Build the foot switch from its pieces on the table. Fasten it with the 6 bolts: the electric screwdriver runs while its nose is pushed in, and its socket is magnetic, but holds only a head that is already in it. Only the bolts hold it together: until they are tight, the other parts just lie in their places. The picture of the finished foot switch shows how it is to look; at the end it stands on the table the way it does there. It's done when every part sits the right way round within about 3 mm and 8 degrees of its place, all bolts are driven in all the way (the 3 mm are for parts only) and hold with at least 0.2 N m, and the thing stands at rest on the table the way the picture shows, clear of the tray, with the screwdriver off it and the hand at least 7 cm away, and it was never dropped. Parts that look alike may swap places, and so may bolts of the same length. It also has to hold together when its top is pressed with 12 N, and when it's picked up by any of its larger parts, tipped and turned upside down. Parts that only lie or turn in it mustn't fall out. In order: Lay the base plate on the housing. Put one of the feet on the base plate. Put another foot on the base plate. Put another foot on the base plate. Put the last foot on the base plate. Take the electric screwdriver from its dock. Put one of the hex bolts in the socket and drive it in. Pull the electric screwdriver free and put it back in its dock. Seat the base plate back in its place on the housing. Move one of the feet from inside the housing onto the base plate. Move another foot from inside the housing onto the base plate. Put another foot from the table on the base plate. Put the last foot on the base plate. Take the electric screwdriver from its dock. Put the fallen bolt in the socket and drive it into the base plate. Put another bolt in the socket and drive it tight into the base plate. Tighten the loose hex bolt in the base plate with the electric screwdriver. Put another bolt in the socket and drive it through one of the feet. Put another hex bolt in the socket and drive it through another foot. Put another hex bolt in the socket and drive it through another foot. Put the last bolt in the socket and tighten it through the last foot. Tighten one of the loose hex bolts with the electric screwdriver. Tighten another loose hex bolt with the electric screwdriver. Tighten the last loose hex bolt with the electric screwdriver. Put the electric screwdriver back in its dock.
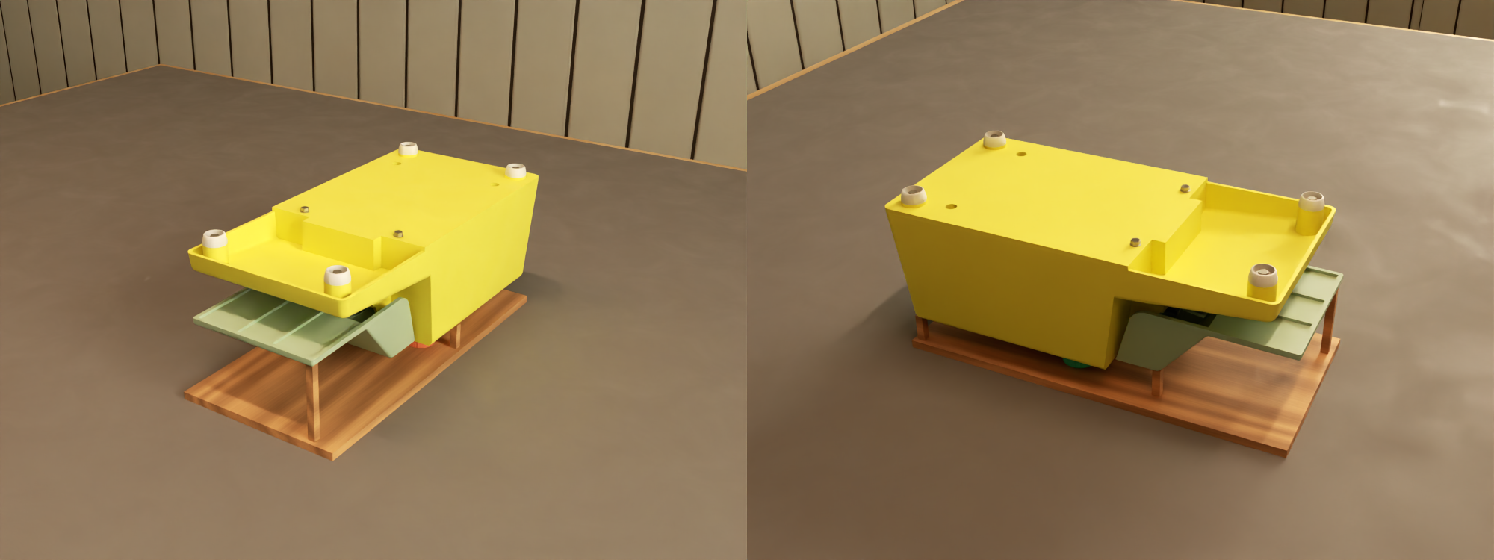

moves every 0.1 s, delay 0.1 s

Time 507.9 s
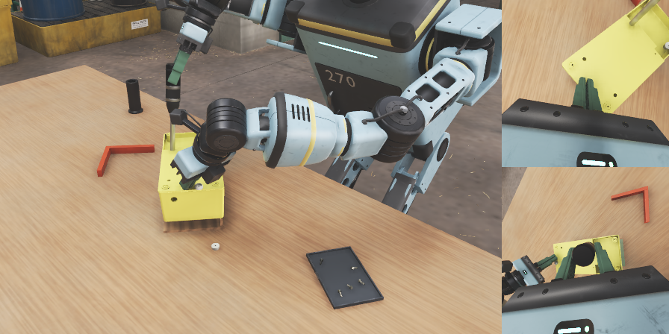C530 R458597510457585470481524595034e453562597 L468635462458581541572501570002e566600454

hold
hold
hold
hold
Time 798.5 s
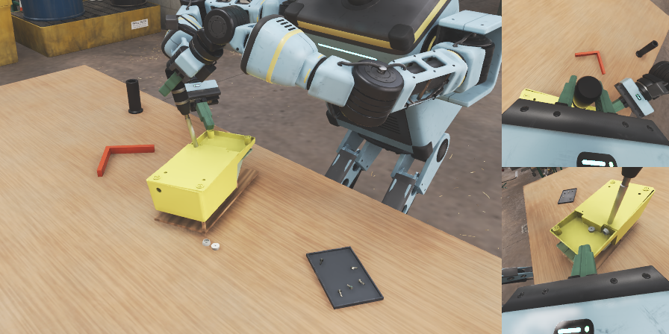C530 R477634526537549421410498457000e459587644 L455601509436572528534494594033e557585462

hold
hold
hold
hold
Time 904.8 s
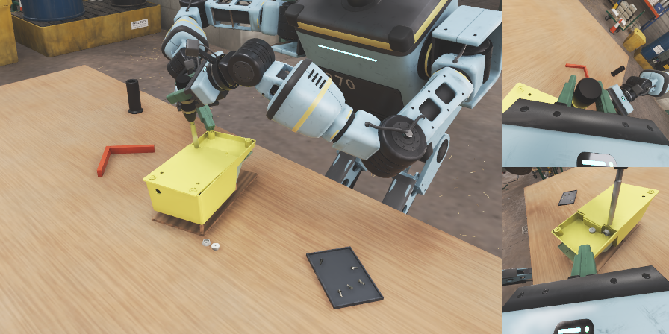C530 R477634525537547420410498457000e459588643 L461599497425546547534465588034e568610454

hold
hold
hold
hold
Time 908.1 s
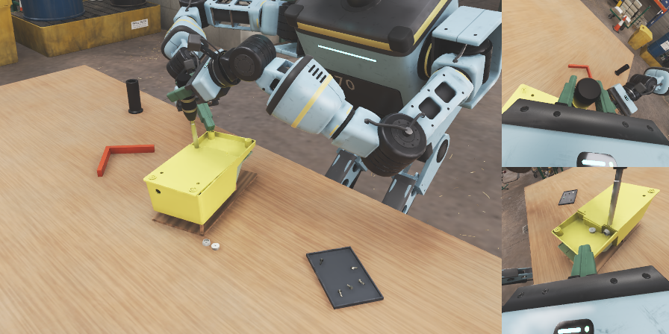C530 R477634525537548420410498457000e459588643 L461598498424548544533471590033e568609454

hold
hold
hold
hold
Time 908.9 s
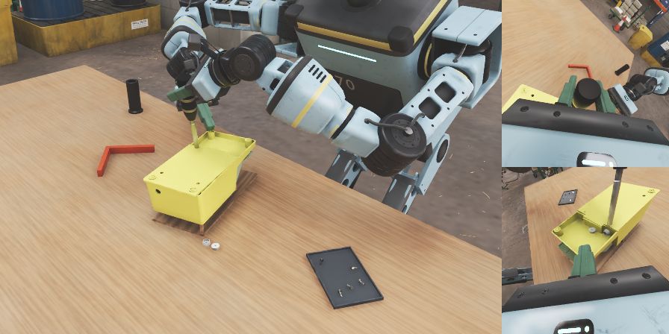C530 R477634525537548420410498457000e459588643 L461598498424548543533472590033e568608454

hold
hold
hold
hold
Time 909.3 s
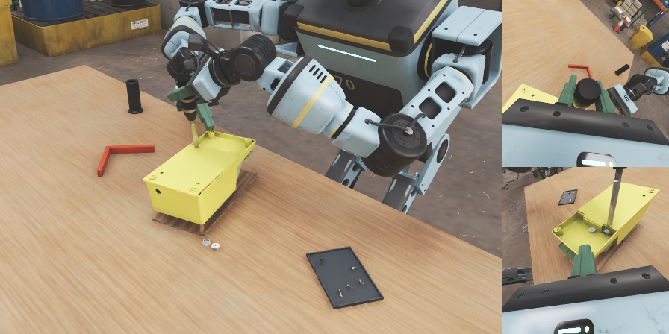C530 R477634525537548420410498457000e459588643 L461598498424548544533471590032e568609454

hold
hold
hold
hold
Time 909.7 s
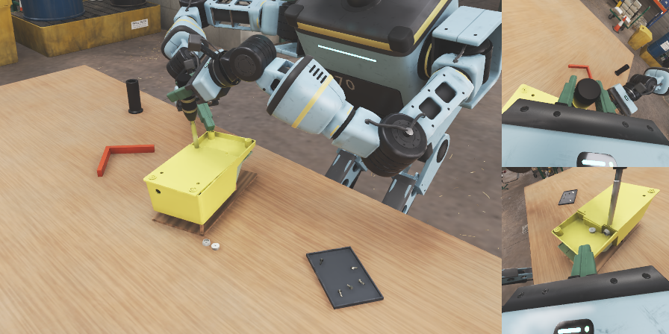C530 R477634525537548421410498457000e459588643 L461598498424548544533471590033e568609454

hold
hold
hold
hold
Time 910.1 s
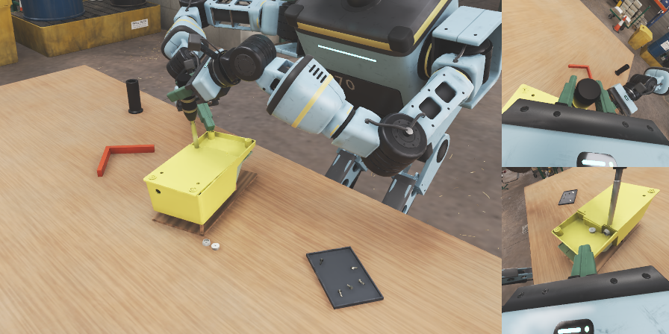C530 R477634525537548420410498457000e459588643 L461598497424548544533471590033e568608454

hold
hold
hold
hold
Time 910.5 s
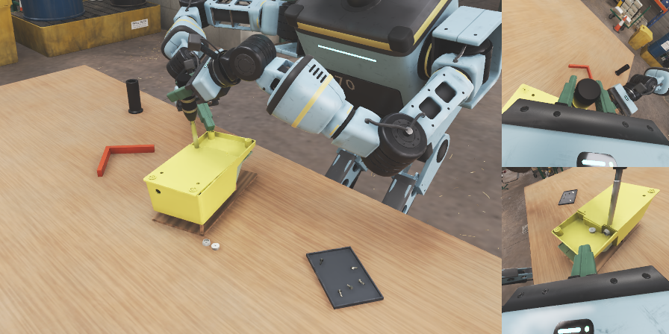C530 R477634525537548421410498457000e459588643 L461598497424548543533471590033e568608454

L498509495501500498500
hold
hold
hold
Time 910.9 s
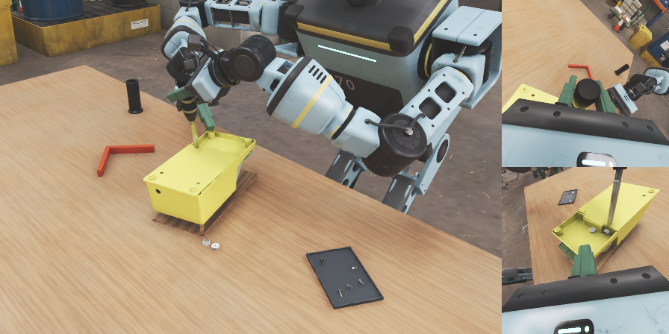C530 R477634525537548420410498457000e459588643 L461598498424548544534471590032e568608454

L498508495
L498508496
L499508497500500498500
L499507499498500499500
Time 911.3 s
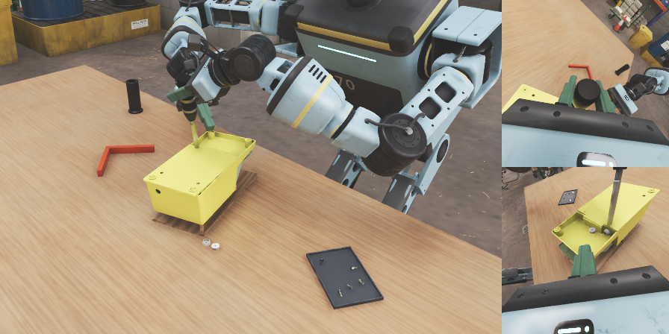C530 R477634525537548420410498457000e459588643 L461598497424548544533471590033e568608454

L499507500497500499500
R501517500 L499506501497500499500
L499506501498500499500
L499506501498500499500
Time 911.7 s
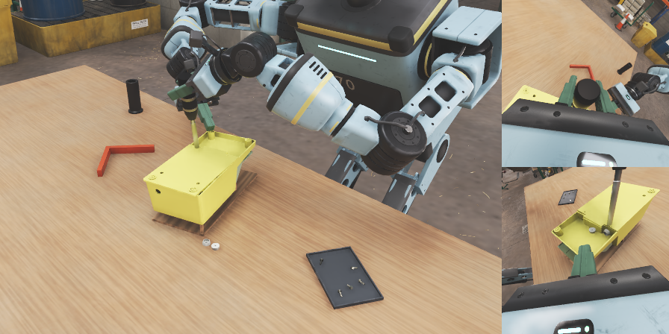C530 R477634525537548421410498457000e459588643 L461598499423549541534476591032e568608454

hold
hold
L499507498
hold
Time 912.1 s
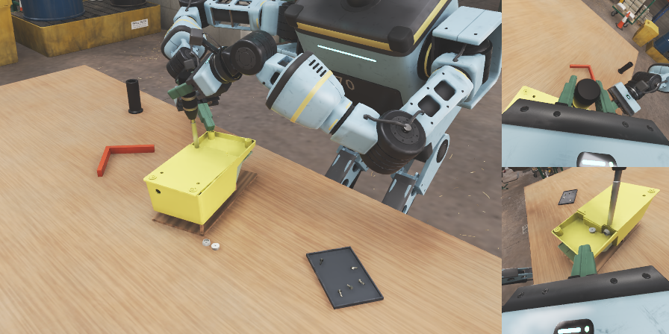C530 R477634525537548421410498457000e459588643 L461598500423550541534478591032e567607454

hold
hold
hold
hold
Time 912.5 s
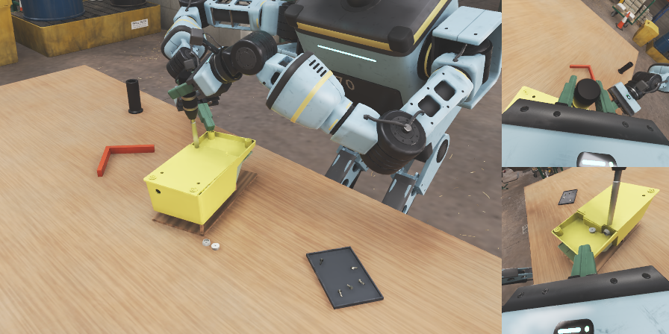C530 R477634525537548421410498457000e459588643 L461598500423550541534478591033e567607454

hold
hold
hold
hold
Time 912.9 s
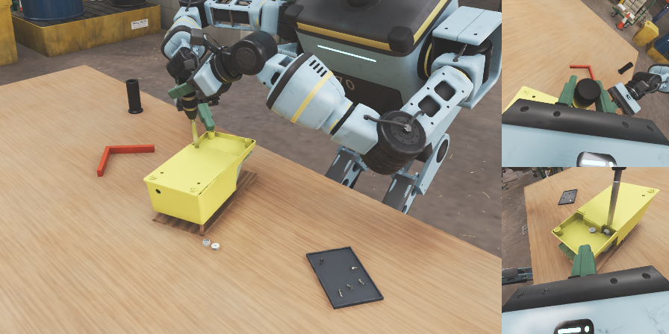C530 R477634525537548421410498457000e459588643 L461598500423549540534478592032e567607454

hold
hold
hold
hold
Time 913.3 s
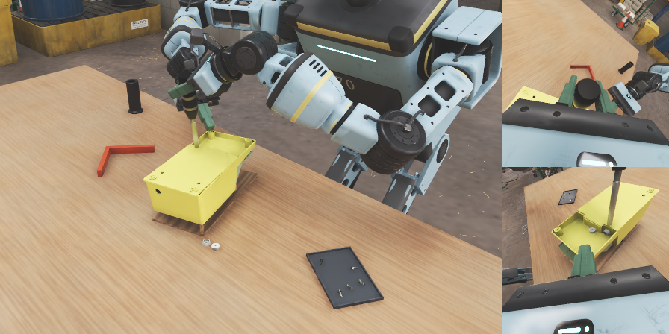C530 R477634525537548421410498457000e459588643 L461598500423550540534479592032e567607454

hold
hold
hold
hold
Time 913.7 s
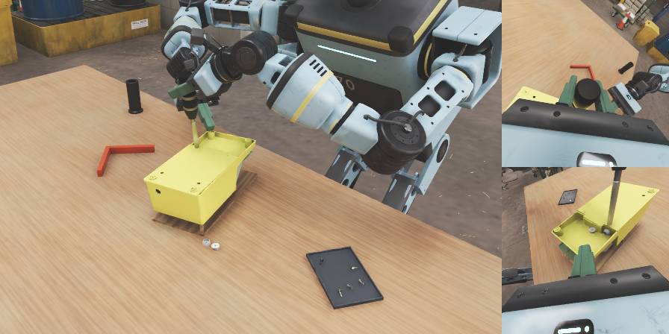C530 R477634525537548421410498457000e459588643 L461598500423549540534478592032e567607454

hold
hold
hold
hold
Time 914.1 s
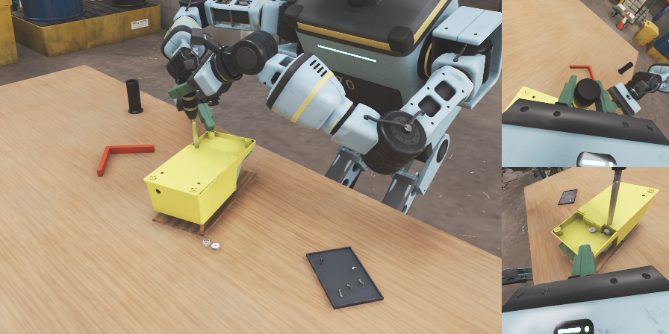C530 R477634525537548421410498457000e459588643 L461598500423549541534478591032e568607454

hold
hold
hold
hold
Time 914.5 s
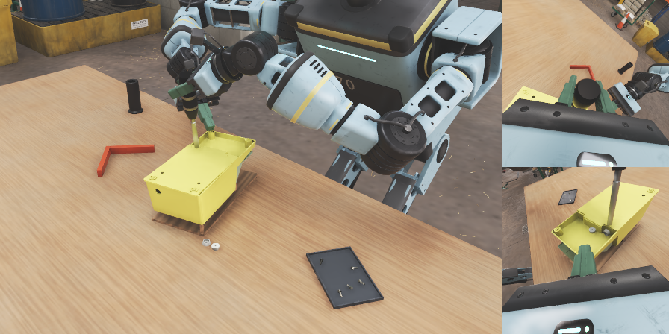C530 R477634525537548421410498457000e459588643 L461598500423549541534478591032e568607454

hold
L499507497
R500516500 L499507498499499498500
L500506500498500498500
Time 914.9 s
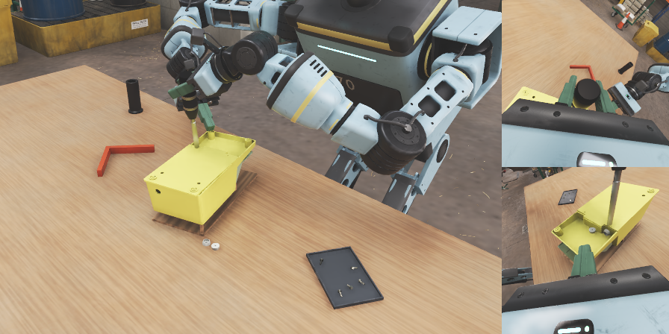C530 R477634525537548421410498457000e459588643 L461598500423549540534479592032e568607454

L500506501498500498500
L500506502497500498500
L501505503496500499500
L500506502497500498500
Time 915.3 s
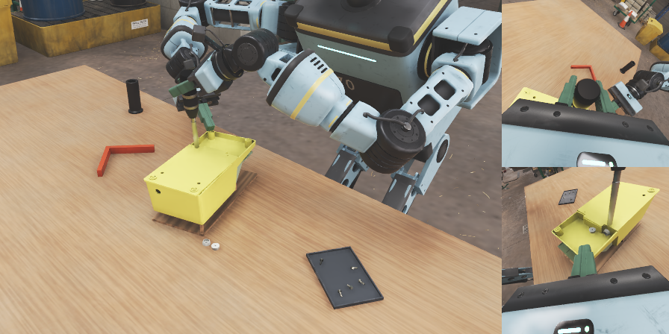C530 R477634525537548421410498457000e459588643 L462597501422550538534483592032e567606454

L499506499
L498507496501500497500
hold
hold
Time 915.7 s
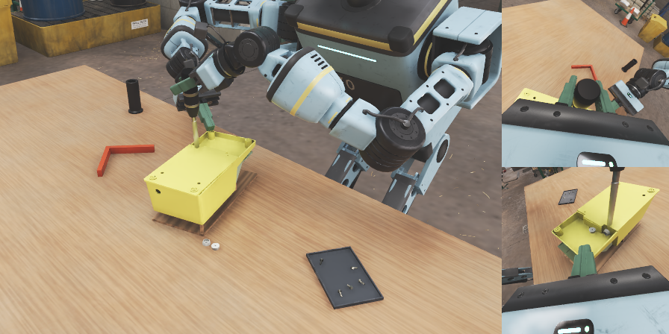C530 R477634525537548421410498457000e459588643 L462597502422551537535486593032e567606454

hold
hold
hold
hold
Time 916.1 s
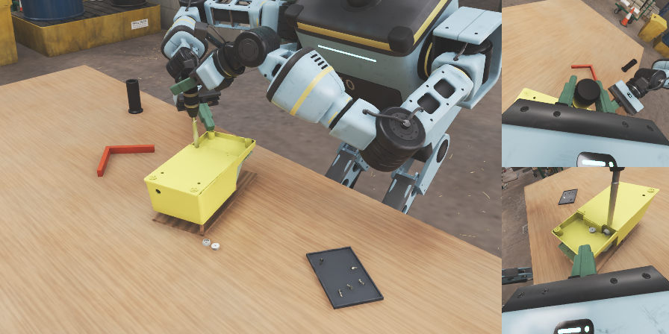C530 R477634525537548421410498457000e459588643 L462597502422551537535486593032e567605454

hold
L498507496
hold
hold
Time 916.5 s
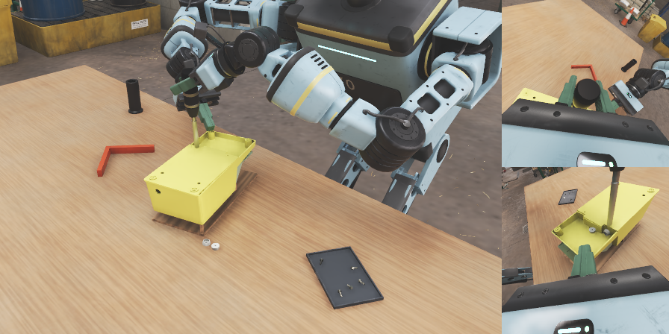C530 R477634525537548421410498457000e459588643 L462597502422551537535485593032e567606454

hold
hold
hold
hold
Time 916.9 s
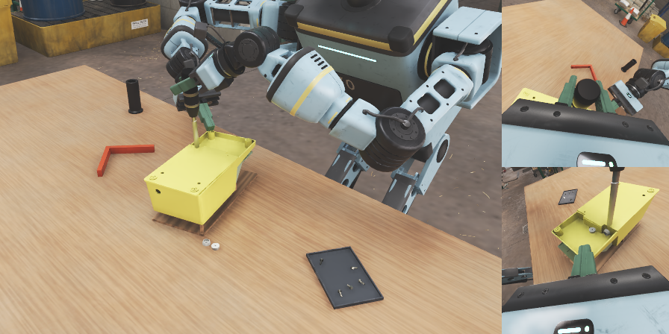C530 R477634525537548421410498457000e459588643 L462597503422551537535485593033e567606454

hold
hold
hold
hold
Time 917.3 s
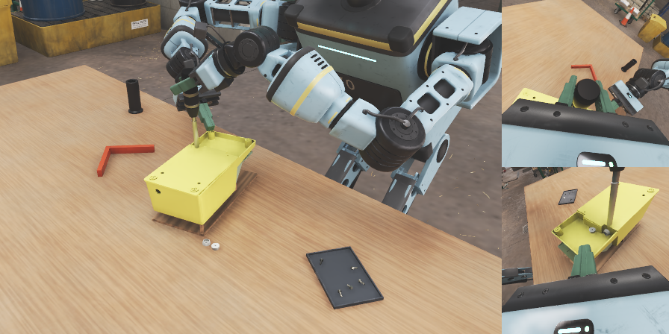C530 R477634525537548421410498457000e459588643 L462597503422551537535485593032e567605454

hold
L498507496
hold
hold
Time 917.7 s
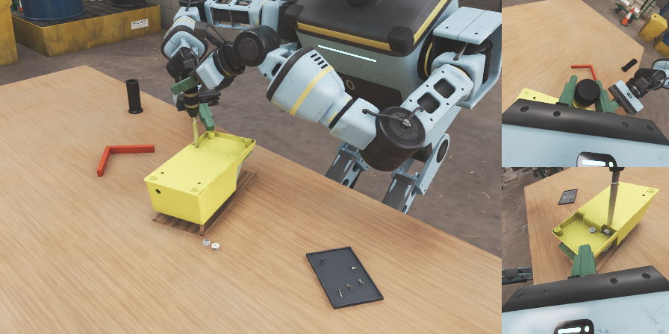C530 R477634525537548421410498457000e459588643 L462597502422551537535485593032e567605454

hold
hold
hold
hold
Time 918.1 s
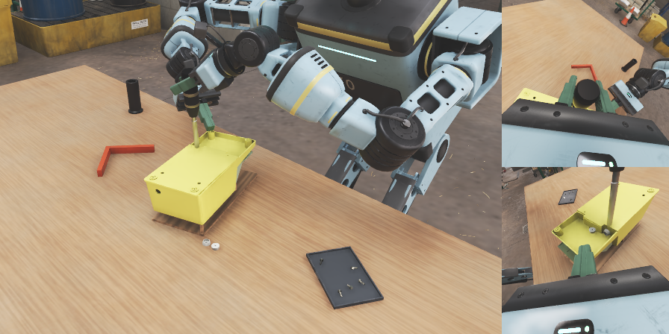C530 R477634525537548421410498457000e459588643 L462597502423551537535485593032e567605454

L498507497500499498500
L499507499499499499500
L499507500498500499500
R500515501 L499507500497500499500
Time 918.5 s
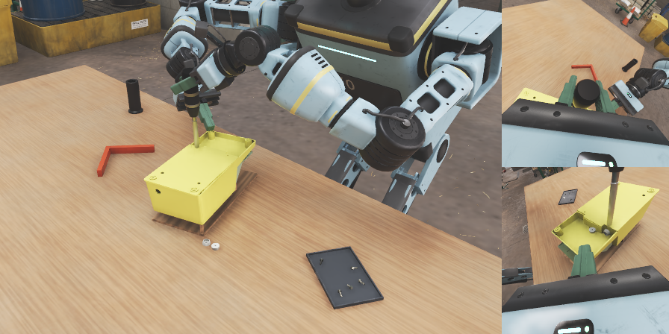C530 R477634525537548421410498457000e459588643 L462597503422551536534487593033e567605454

L499506501497500499500
L499506502497500499500
L499506502496500499500
hold
